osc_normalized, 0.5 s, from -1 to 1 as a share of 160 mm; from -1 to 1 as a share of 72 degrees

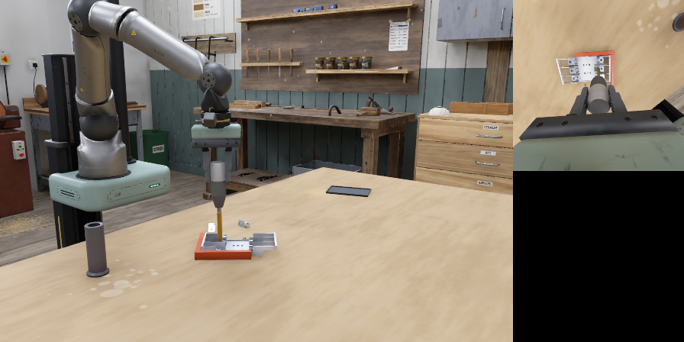R 559 -29 186, 0 2 -100, -77 -64 -1, 36. Base. Camera 1281 -792 430, -61 76 -22, 78 62 0

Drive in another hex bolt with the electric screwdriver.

[0.000, 0.000, 0.000, 0.000, 0.000, 0.000, 0.99, 0.000, 0.000, 0.000]
